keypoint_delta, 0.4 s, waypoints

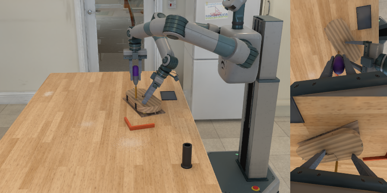R -4 731 1859, -53 85 6, -12 0 -99, 110. L -59 612 1867, 0 100 1, 100 0 3, 34. Base. Camera 1562, 0 36 93, 100 1 0

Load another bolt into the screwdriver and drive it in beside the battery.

R500502501499501493500499502 L499501501490500499510500500 B500500500
